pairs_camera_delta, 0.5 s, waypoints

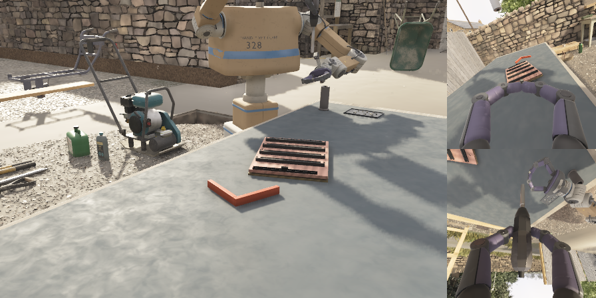R 322 -493 1443, 57 79 22, 14 -35 93, 22, tips 0 -19 145, 0 20 146. L 343 -262 1550, -45 37 -81, -84 12 53, 0, tips 0 7 129, 0 -6 130. Base. Camera 1196, 0 -95 -33

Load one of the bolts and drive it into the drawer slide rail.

R: position x=-1 y=+0 z=+0 rotation rx=-0.1 ry=+0.0 rz=-0.1 grip=-14 thumb thumb_x=+0 thumb_y=+31 thumb_z=-16 index index_x=+0 index_y=-45 index_z=-31 | L: position x=-23 y=+0 z=-32 rotation rx=+3.0 ry=-5.7 rz=+16.2 grip=+1 thumb thumb_x=+0 thumb_y=-3 thumb_z=-2 index index_x=+0 index_y=+5 index_z=-4 | base forward=+0 left=+0 turn_left=+0.0
